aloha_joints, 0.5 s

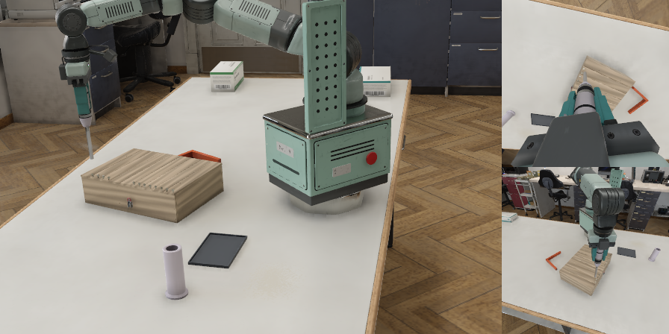R joints -38 63 52 52 -45 81 12, 346 511 277, 1 -1 -100, 91 -42 1, 32. Camera -1368 1002 772, 81 -46 -37, -51 -86 -5
[-0.671, 1.104, 0.902, 0.901, -0.792, 1.422, 0.208, 0.34]

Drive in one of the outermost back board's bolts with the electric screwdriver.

[-0.668, 1.113, 0.893, 0.927, -0.795, 1.392, 0.220, 0.00]
